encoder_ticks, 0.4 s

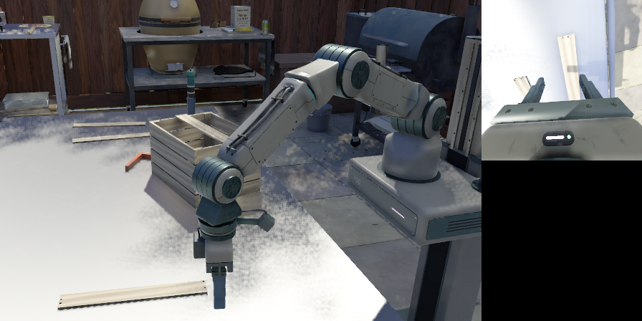R joints -25 61 0 61 0 59 37, 662 286 98, -1 1 -100, 21 98 1, 70. Torso joints 529. Base. Camera 849 1012 662, -27 -89 -37, -96 29 2
1763,2739,2049,2739,2050,2718,2465,70,529,0,0,2048

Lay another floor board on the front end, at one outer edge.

1748,2792,2059,2679,2038,2725,2434,70,529,0,0,2048
